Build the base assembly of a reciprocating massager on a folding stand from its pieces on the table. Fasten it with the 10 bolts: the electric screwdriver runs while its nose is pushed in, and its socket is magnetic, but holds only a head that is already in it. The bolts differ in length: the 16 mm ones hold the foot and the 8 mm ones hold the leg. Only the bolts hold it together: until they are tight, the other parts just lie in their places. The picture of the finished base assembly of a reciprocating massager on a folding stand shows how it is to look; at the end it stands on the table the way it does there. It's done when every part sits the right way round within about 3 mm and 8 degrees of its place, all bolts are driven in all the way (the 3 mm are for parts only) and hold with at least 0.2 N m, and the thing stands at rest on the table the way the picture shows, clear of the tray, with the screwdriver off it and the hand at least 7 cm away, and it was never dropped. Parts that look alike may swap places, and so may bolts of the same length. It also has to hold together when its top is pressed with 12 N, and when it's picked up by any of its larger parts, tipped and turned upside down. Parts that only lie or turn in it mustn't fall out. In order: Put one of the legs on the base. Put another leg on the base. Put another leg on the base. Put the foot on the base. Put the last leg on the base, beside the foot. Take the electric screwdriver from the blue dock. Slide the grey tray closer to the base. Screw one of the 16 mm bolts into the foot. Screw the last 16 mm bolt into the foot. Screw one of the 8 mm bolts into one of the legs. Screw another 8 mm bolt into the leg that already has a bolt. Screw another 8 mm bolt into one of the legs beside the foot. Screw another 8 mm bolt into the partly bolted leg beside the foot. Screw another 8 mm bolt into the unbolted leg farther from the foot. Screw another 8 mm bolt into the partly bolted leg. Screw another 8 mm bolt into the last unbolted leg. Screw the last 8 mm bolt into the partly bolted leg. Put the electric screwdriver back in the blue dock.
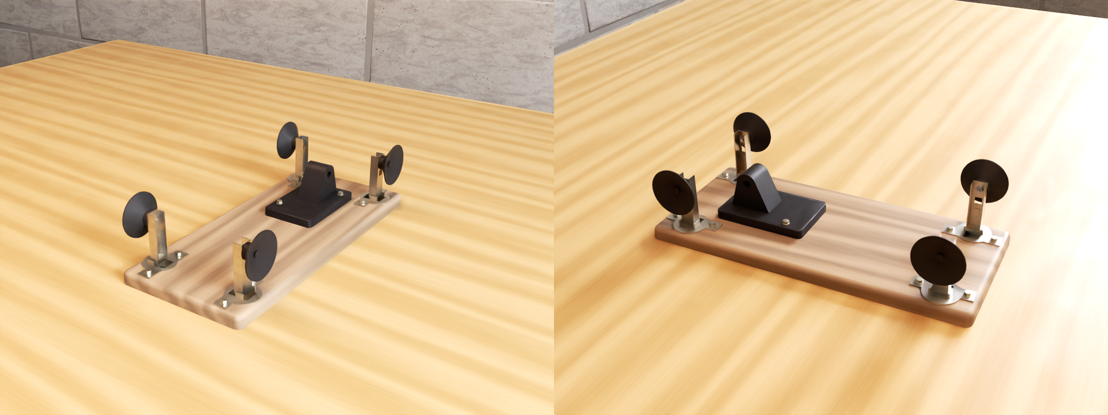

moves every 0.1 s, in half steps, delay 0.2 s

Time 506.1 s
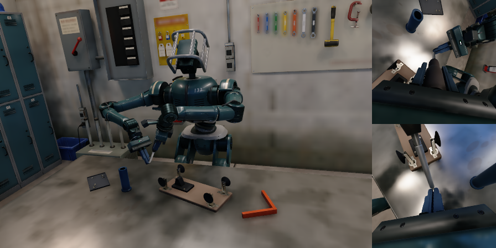C519 R439649553539580454423500436002e373598638 L454618535460580545492448585035e545586538

L502502499521458476500e503484500
L502500499502494496500
L499500498480538520500
L497500500466566538500
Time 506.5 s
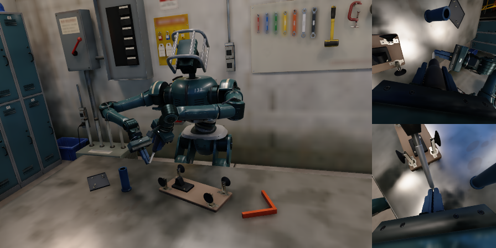C519 R439649553539580454423500436002e373598638 L455619535460580545449440561035e546584538

L497498503462576544500
L498496504462578544500
L498498504463576543500
L500498503471564536500
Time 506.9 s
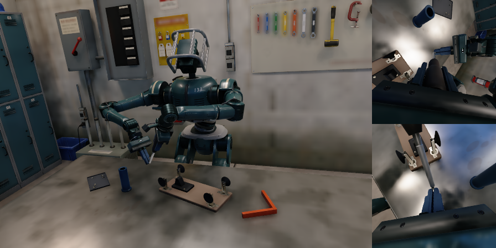C519 R439649553539580454423500436002e373598638 L454618534460580544493449586035e545586538

L501500502480544526500
L500500500486526515500
hold
L498500501498502501500
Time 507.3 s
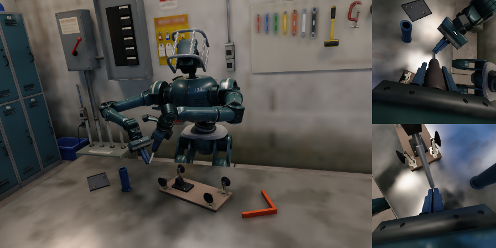C519 R439649553539580454423500436002e373598638 L454618535460580545545475586035e545589538

hold
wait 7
L500498500
L502496499
L503492497503494497500
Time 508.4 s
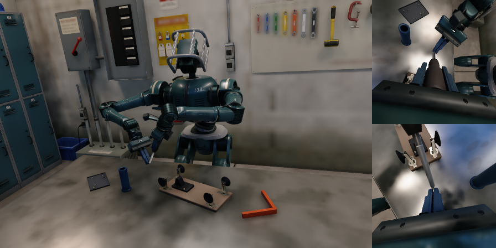C519 R439649553539580454423500436002e373598638 L454618535460580544550478584035e545589538

L505490496511482491500
L507490496517468483500
L506492498524450473500
L504492502531438465500
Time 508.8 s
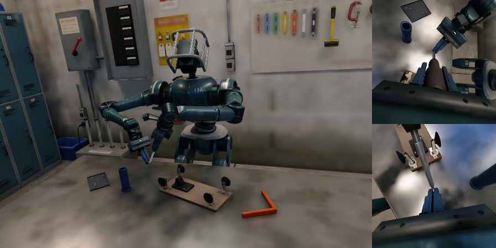C519 R439648553539580454423500436002e373598638 L455617534460580545536469588035e545588538

L504494502534434462500
L503496500534432462500
R500502500 L503496500534434462500
L503496500529442466500
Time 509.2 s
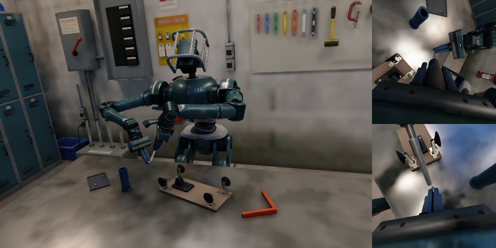C519 R439649553539580454423500436002e373598638 L456616535460580545488447584035e546586538

L501496502520458477500
L501498502512474487500
hold
L500498500503498497500
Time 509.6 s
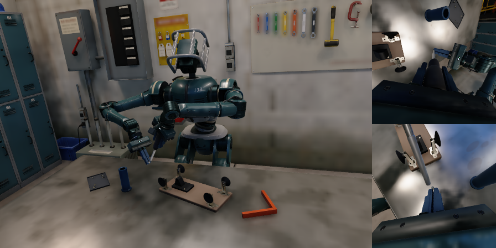C519 R439649553539580454423500436002e373598638 L457616535460580545448440561035e547583538

hold
L500498500500500500500
hold
hold
